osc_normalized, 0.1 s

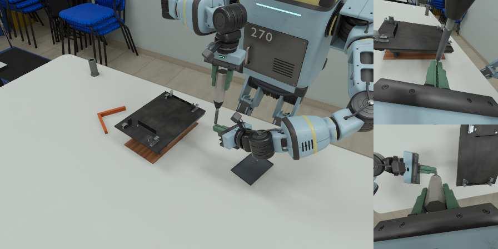R 462 1 344, 0 0 -100, 18 -98 0, 33. L 464 11 158, -23 -90 -38, -97 25 0, 2. Base. Camera 1107 371 826, -59 -46 -67, -63 77 3

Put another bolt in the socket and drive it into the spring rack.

[0.000, 0.000, 0.000, 0.000, 0.000, 0.000, 0.98, 0.001, 0.001, 0.006, 0.000, 0.000, 0.000, 1.00, 0.000, 0.000, 0.000]
